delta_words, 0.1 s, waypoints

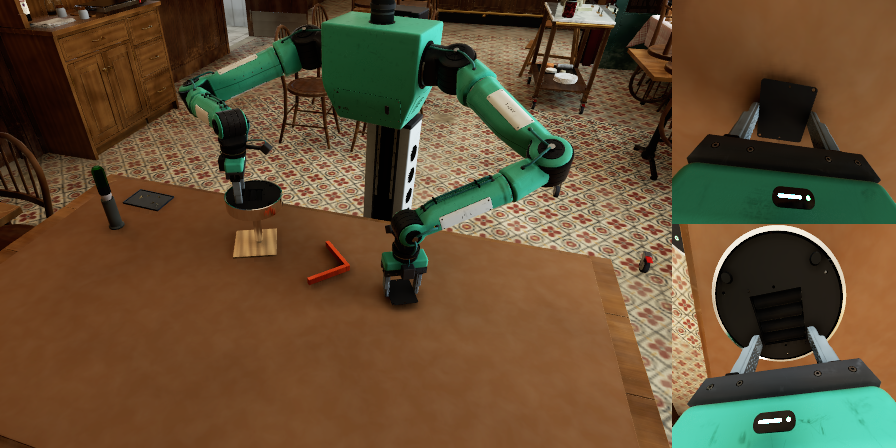R -276 672 1086, -1 100 0, 9 0 -100, 68. L 177 844 864, 0 100 0, 99 0 14, 70. Base. Camera 864, 0 59 81, 100 0 0

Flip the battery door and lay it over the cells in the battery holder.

R up 15 near 5 tipnear 1 L left 10 up 20 tipaway 0 close 10 B500500500
